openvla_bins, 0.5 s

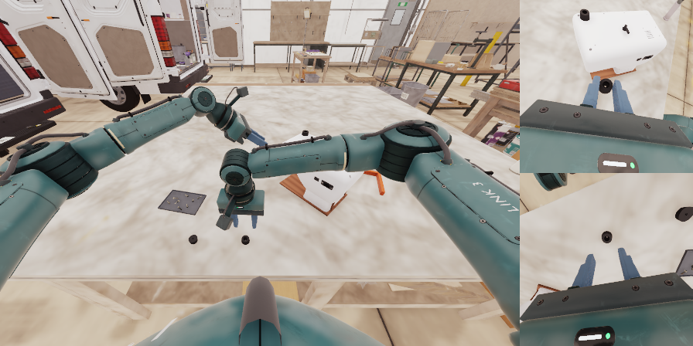R -42 142 494, 2 74 67, -100 -4 7, 42. L 6 -101 553, 74 37 55, 25 61 -75, 24. Base. Head 0 40. Camera 512, 0 -77 -64

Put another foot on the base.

125 153 143 120 122 126 97 191 98 155 128 109 112 0 128 128 128 128 128
